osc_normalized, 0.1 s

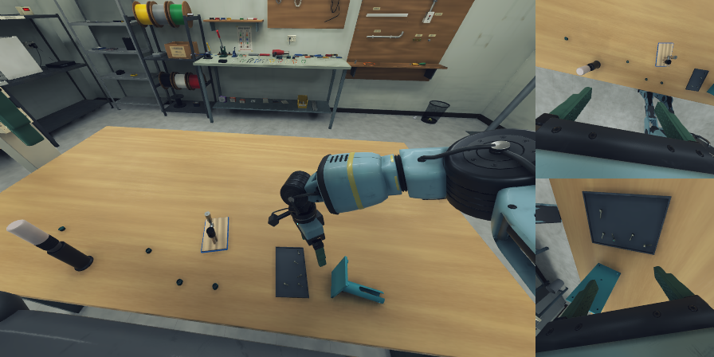R 429 -97 88, -26 -31 -91, 87 33 -36, 98. L 373 455 462, 0 0 -100, 0 -100 0, 110. Base. Camera 173 9 603, 72 8 -69, 11 -99 0

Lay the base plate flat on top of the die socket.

[-0.046, -0.023, -0.022, -0.135, -0.094, -0.071, -0.78, 0.000, 0.000, 0.000, 0.000, 0.000, 0.000, -1.00, 0.000, 0.000, 0.000]
